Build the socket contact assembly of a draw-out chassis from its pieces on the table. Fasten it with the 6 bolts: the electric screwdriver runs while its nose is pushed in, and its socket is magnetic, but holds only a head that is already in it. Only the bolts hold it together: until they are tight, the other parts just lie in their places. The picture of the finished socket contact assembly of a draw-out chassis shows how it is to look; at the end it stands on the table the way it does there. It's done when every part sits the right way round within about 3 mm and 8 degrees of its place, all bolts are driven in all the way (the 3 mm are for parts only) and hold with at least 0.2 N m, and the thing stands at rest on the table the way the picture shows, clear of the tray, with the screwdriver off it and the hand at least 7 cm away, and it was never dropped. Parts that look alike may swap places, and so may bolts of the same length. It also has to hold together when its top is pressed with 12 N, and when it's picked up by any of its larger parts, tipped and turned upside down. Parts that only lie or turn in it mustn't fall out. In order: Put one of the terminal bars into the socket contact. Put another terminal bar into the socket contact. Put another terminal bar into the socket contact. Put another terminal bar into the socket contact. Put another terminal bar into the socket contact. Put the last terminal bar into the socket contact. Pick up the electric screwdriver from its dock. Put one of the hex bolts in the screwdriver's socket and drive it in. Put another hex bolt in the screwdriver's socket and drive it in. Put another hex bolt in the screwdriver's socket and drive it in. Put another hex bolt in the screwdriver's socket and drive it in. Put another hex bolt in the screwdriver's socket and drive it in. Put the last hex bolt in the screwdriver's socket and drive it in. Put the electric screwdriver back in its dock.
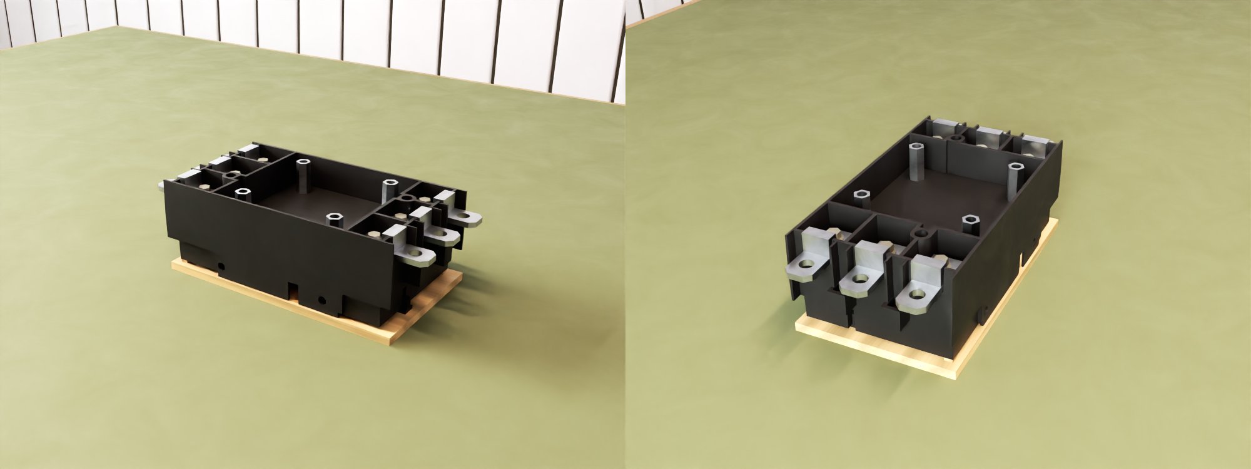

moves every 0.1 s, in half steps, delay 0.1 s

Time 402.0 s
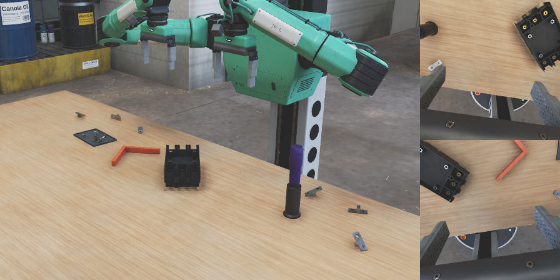C521 R460601665500600500427500568110e413585734 L518596601500600500427500568110e597581576

R501498501 L501498501
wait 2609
E501500
E516500
E544500
E573500
E588500
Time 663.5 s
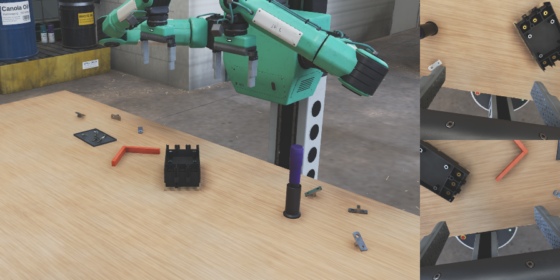C521 R460601665500600500427500568110e413585734 L518596601500600500427500568110e597581576

E580500
E553500
hold
hold
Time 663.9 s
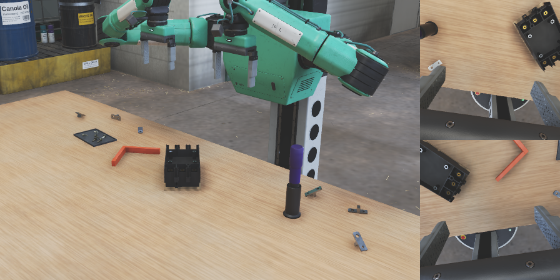C521 R460601665500600500427500568110e413585734 L518596601500600500427500568110e597581576

hold
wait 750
E498500
E484500
E457500
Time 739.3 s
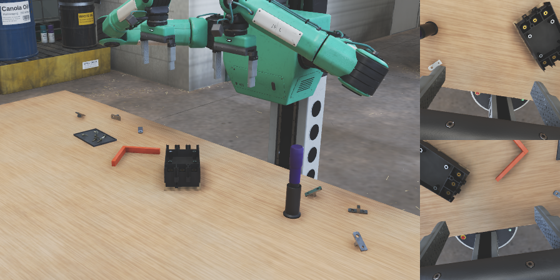C521 R460601665500600500427500568110e413585734 L518596601500600500427500568110e597581576

E422500
E391500
E372500
E370500
